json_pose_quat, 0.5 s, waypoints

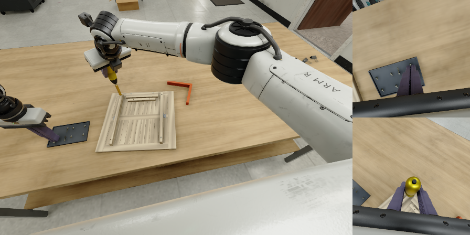R 669 144 166, 52 30 -80, 50 -87 0, 32. L 502 406 16, 2 0 -100, 16 99 0, 2. Base. Head -12 55. Camera 141 -15 537, 56 -12 -82, -21 -98 0
{"right": {"position": [0.669, 0.144, 0.166], "rotation": [0.080, -0.916, -0.245, -0.307], "gripper": 0.032}, "left": {"position": [0.502, 0.406, 0.016], "rotation": [0.009, 0.079, 0.997, -0.002], "gripper": 0.002}, "base": [0.000, 0.000, 0.000], "head": [-0.210, 0.959]}

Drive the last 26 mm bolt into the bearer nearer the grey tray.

{"right": {"position": [0.670, 0.142, 0.166], "rotation": [0.081, -0.916, -0.245, -0.307], "gripper": 0.000}, "left": {"position": [0.509, 0.396, 0.056], "rotation": [0.011, 0.037, 0.999, -0.023], "gripper": 0.000}}
